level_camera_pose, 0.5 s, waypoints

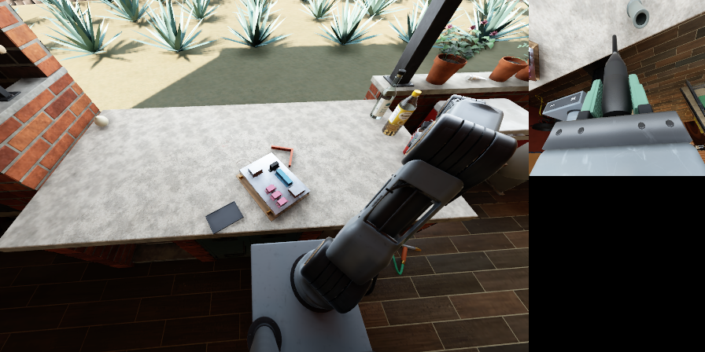R 528 472 396, -3 99 -17, 98 0 -18, 37. Base. Head -4 54. Camera 764, 0 81 59, 100 0 0
R632618349497599483598500482037 B500500500 E500500

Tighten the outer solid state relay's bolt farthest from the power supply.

R586615345503598483599500514000 E499500
